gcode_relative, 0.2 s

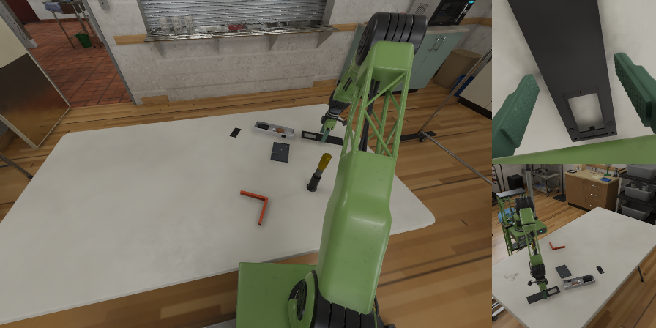R 917 -239 23, 1 6 -100, -98 21 0, 84. Base. Head 2 48. Camera 19 197 747, 67 2 -74, 3 -100 0

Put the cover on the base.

G91 G1 X-0.8 Y-0.7 Z-5.4
